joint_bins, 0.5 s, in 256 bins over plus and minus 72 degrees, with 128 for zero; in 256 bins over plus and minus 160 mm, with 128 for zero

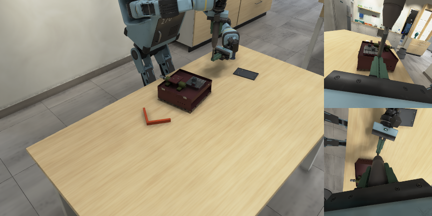R joints 127 14 -91 90 106 -93 138, 461 -10 1104, 0 0 -100, 87 49 0, 36. L joints 56 33 -57 91 -48 46 -87, 461 1 924, -2 -100 -8, -100 2 1, 1. Torso joints 459. Base. Camera 1332 -1324 1768, -55 55 -62, 71 70 0

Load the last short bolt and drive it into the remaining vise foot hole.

128 128 128 129 128 128 128 0 128 128 128 128 128 128 128 30 128 128 128 128
